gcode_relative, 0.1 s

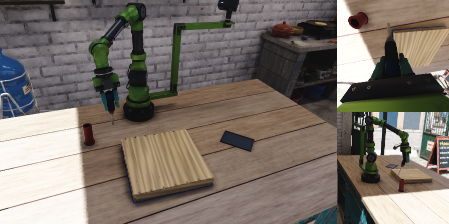R 241 -184 228, 26 9 -96, -5 100 8, 36. Camera 1088 -319 751, -76 35 -55, 39 92 5

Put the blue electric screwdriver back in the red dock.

G91 G1 X-3.8 Y-8.7 Z1.9 A-0.8 B1.0 C-6.3 S0.0
